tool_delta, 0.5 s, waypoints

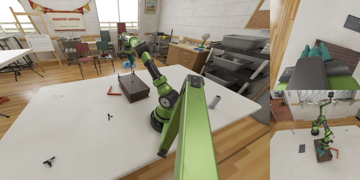R -30 308 901, 24 92 30, 80 -1 -60, 39. Camera 561, 0 60 80, 100 0 0

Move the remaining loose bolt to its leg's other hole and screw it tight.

R506500486500500500490
